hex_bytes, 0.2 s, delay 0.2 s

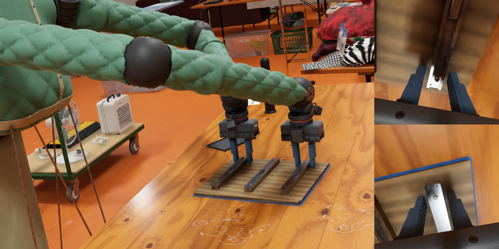R 247 612 1494, 0 100 0, 87 0 -50, 32. L 78 610 1599, 0 100 0, -87 0 50, 35. Camera 635, -4 29 96, 99 15 0

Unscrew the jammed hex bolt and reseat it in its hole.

800800800800800800FFF7FD7F47FF800800800FFF
